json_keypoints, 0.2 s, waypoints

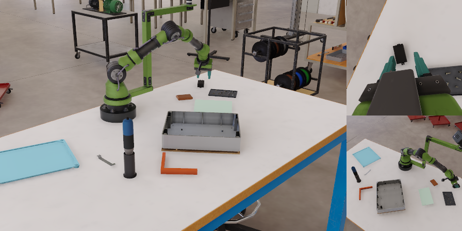R 9 599 69, -34 46 -82, 82 57 -2, 52. Camera 1523 -1155 803, -65 65 -39, 71 71 0
{"arm": {"points": [49.1, 543.4, 167.7, -20.7, 578.2, 69.8, 38.1, 619.1, 68.6]}}

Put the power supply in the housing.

{"arm": {"points": [28.2, 555.9, 157.5, -43.1, 588.7, 60.0, 13.2, 633.2, 60.2]}}
